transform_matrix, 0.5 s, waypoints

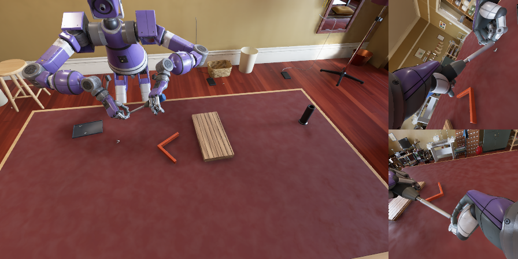R 506 56 95, -17 68 -71, 98 3 -20, 0, tips 18 41 106, 19 53 107, 6 45 63, -10 43 56. L 553 214 142, 51 16 -85, -73 60 -33, 0, tips 19 -67 115, 21 -74 125, 5 -43 121, -13 -61 121. Base. Camera 1299 254 789, -67 12 -73, 16 99 2
right matrix: 0.111 0.979 -0.168 0.506 0.730 0.035 0.682 0.056 0.674 -0.199 -0.711 0.095; gripper: 0.000; thumb: 0.018 0.041 0.106; index: 0.019 0.053 0.107; middle: 0.006 0.045 0.063; ring: -0.010 0.043 0.056
left matrix: -0.454 -0.733 0.507 0.553 -0.786 0.597 0.160 0.214 -0.420 -0.325 -0.847 0.142; gripper: 0.000; thumb: 0.019 -0.067 0.115; index: 0.021 -0.074 0.125; middle: 0.005 -0.043 0.121; ring: -0.013 -0.061 0.121
base: 0.000 0.000 0.000

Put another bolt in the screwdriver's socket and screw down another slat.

right matrix: 0.161 0.907 -0.388 0.505 0.726 0.158 0.669 0.056 0.668 -0.390 -0.634 0.096; thumb: 0.019 0.046 0.103; index: 0.021 0.049 0.105; ring: -0.010 0.043 0.057
left matrix: -0.451 -0.735 0.507 0.553 -0.788 0.594 0.161 0.214 -0.420 -0.326 -0.847 0.143; thumb: 0.021 -0.094 0.093; index: 0.021 -0.065 0.124; middle: 0.005 -0.037 0.118
